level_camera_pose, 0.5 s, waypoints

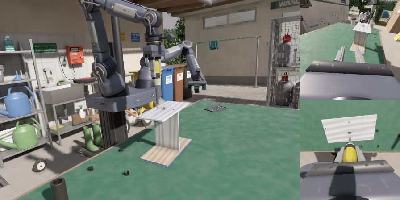R 20 83 859, 0 100 0, -53 0 -85, 33. L 257 229 1135, -29 19 -94, -95 0 30, 32. Base. Camera 436, -2 23 97, 100 7 0
R505521465500600500447500415033 L564557534471519406405500530032 B500500500

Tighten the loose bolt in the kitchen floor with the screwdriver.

R505524465500600500447500415000
